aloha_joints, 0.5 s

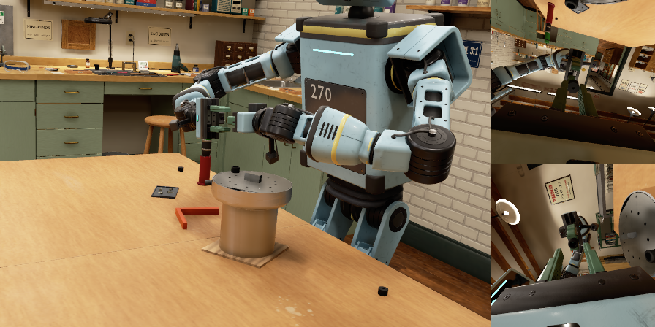R joints 66 49 -80 104 1 39 -27, 406 -45 326, -1 99 14, 0 14 -99, 40. L joints 63 45 -65 110 -48 34 -68, 406 13 334, 0 -99 -14, 100 -1 0, 21. Torso joints 509. Base. Camera 1149 1226 572, -53 -82 -24, -85 52 8
[1.092, 0.778, -1.143, 1.921, -0.844, 0.596, -1.179, 0.19, 1.145, 0.854, -1.392, 1.819, 0.013, 0.676, -0.463, 0.36, 0.509, 0.000, 0.000, 0.000]

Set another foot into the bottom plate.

[1.092, 0.777, -1.143, 1.919, -0.843, 0.598, -1.180, 0.00, 1.148, 0.842, -1.391, 1.820, 0.010, 0.662, -0.464, 0.36, 0.509, 0.000, 0.000, 0.000]
